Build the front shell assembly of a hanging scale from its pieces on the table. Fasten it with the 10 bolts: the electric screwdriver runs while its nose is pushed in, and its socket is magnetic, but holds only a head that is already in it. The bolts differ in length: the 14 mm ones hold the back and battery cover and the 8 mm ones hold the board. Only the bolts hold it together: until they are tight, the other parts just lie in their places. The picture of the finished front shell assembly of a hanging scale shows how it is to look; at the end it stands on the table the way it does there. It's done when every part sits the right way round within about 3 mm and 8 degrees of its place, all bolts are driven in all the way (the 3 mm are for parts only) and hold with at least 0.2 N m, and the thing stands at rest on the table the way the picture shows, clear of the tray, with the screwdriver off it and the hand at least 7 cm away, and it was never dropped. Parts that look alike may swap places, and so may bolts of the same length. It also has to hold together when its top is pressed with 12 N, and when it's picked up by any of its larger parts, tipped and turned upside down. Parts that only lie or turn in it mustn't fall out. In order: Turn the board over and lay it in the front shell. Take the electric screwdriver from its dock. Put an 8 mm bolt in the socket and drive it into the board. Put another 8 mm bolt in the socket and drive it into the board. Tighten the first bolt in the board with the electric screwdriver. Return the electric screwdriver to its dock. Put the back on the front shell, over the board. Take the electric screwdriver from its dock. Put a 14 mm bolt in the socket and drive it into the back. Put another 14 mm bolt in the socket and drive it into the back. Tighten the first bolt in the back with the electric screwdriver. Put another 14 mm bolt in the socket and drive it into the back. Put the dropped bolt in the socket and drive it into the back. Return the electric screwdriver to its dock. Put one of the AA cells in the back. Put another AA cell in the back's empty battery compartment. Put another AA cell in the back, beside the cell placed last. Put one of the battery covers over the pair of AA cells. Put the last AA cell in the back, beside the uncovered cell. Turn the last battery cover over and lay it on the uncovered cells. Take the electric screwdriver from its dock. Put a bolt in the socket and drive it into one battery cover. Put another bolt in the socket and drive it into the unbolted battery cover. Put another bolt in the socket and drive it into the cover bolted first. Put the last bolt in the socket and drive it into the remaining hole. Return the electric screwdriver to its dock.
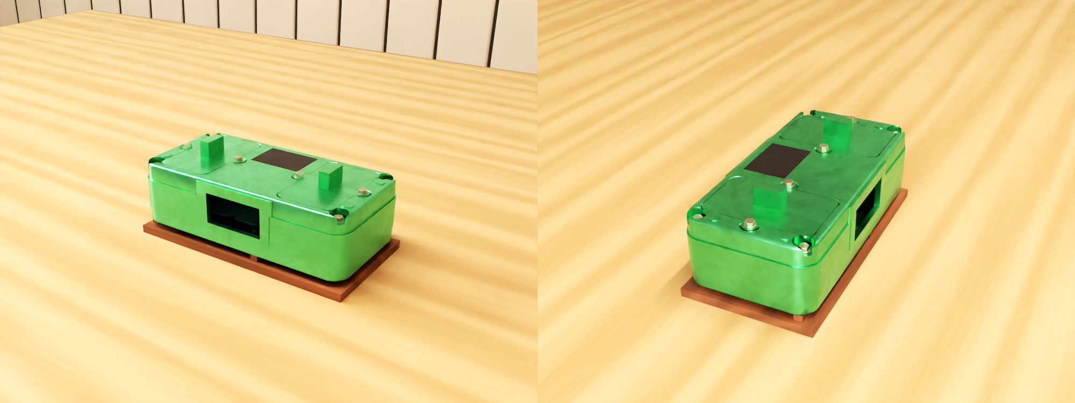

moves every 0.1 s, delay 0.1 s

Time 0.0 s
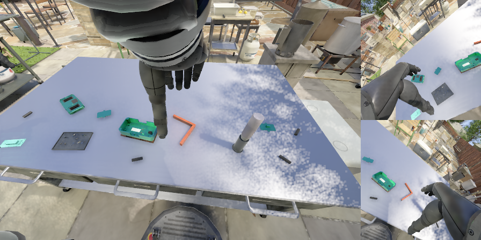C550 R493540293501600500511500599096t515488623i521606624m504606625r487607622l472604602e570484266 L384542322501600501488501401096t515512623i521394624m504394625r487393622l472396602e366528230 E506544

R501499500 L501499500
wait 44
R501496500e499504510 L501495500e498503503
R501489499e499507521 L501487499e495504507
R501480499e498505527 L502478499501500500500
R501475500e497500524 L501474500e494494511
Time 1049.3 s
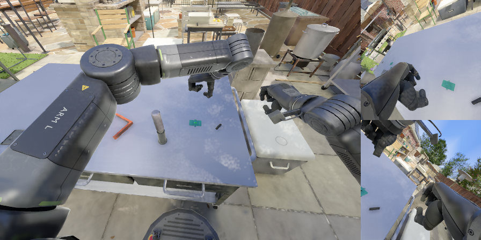C548 R576584343505588547488454588007t518531606i518564608m507544574r490540566l479539560e619591248 L520585362500600502570502429016t517475606i517431608m506456574r490460566l479461559e460537315 E506545

B508455500
B508459500
B507464500
B505470500
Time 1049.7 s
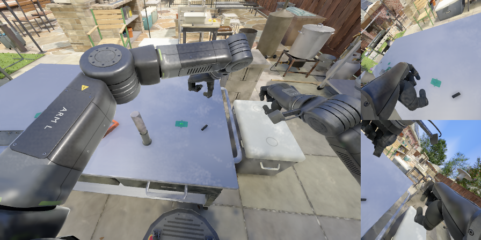C548 R576584343505588547488454588007t518531606i518564608m507544574r490540566l479539560e620592248 L520585362500600502570502429016t517475606i517431608m506456574r490460566l479461559e461537315 E506545

B504476500
B503482500
B502488500
hold
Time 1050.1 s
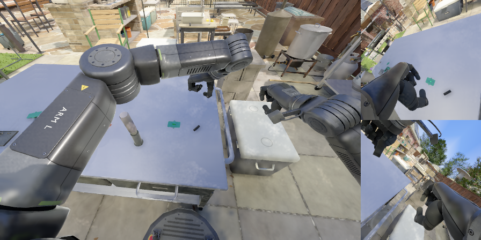C548 R576584343505588547488454588007t518531606i518564608m507544574r490540566l479539560e621592248 L519585362500600502570502429016t517475606i517431608m506456574r490460566l479461559e462537315 E506545

hold
hold
hold
hold
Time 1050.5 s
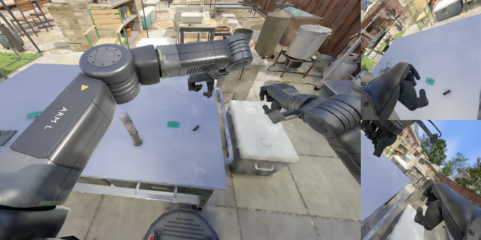C548 R576584343505588547488454588007t518531606i518564608m507544574r490540566l479539560e623592248 L520585362500600502570501429016t517475606i517431608m506456574r490460566l479461559e464537315 E506545

hold
hold
hold
hold
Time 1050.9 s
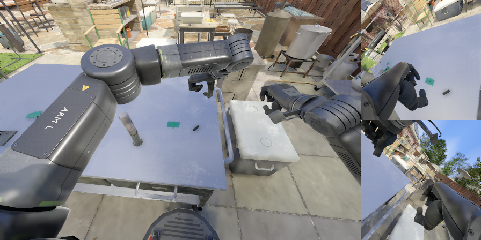C548 R576585343505588547488454588007t518531606i518564608m507544574r490540566l479539560e622591248 L520585362500600502570502429016t517475606i517431608m506456574r490460566l479461559e464537315 E506545

hold
hold
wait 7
R499500499 L498502499
R498501499 L498507499
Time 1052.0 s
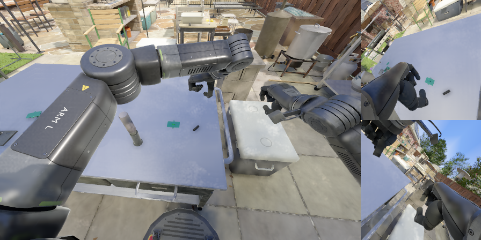C548 R576584343505588547488454588007t518531606i518564608m507544574r490540566l479539560e622591248 L520585362500600502570502429016t517475606i517431608m506456574r490460566l479461559e464537315 E506545

R498504499 L498517500
R498507500 L498527500
R498511500 L498538500
R497514500 L498548500
